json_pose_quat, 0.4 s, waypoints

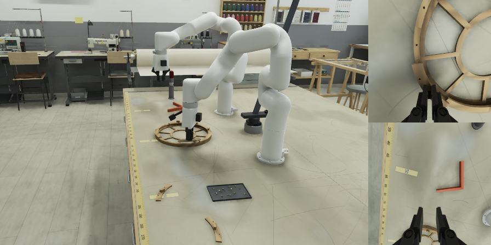R 469 -431 231, 0 0 -100, -97 -25 0, 24. L 406 138 62, -1 0 -100, -50 -86 0, 7. Camera 728 1462 645, -20 -91 -35, -98 21 2
{"right": {"position": [0.469, -0.431, 0.231], "rotation": [0.002, -0.792, 0.611, -0.001], "gripper": 0.024}, "left": {"position": [0.406, 0.138, 0.062], "rotation": [0.000, 0.966, -0.260, -0.003], "gripper": 0.007}}

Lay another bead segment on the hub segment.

{"left": {"position": [0.406, 0.140, 0.053], "gripper": 0.000}}
